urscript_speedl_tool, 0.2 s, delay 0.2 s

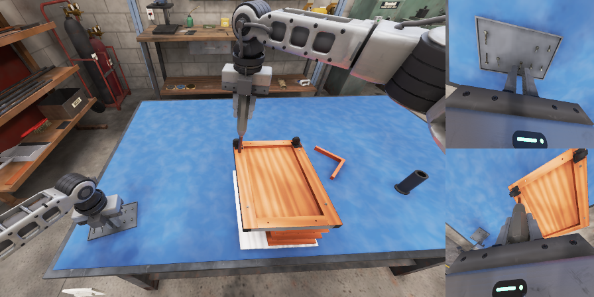R 56 275 415, 0 100 1, 98 0 -21, 29. L -354 577 235, 0 100 0, 96 0 27, 12. Base. Head 0 45. Camera 1366, 0 71 71, 100 0 0

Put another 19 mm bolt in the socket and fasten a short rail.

speedl(in_tool([0.000, 0.000, 0.000, 0.00, 0.00, 0.00]), a=5) # right
rq_move(255) # right
speedl(in_tool([-0.003, -0.002, 0.033, 0.00, 0.00, 0.00]), a=5) # left
rq_move(226) # left
set_base([0.000, 0.000, 0.00])
set_head([0.00, 0.00])
